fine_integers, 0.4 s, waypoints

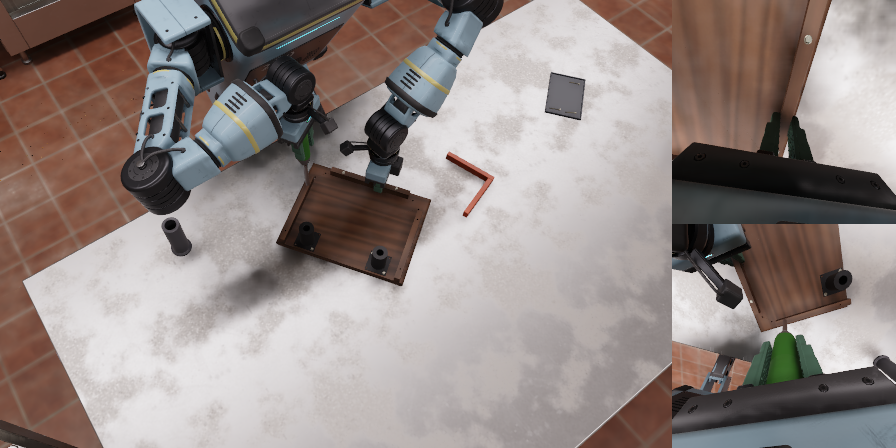R 343 -134 947, 5 6 -100, 49 -87 -3, 33. L 442 12 792, 1 0 -100, -56 83 0, 12. Base. Camera 986 -524 1961, -39 29 -88, 59 81 1
34303,-13408,94699,-29962,-7799,-1031,3299,44233,1217,79241,-9126,29978,38,1223,0,0,0

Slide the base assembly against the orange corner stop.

34362,-13408,94809,-29934,-7785,-1096,0,44296,1195,79256,-9133,29974,18,0,15,-12,-1
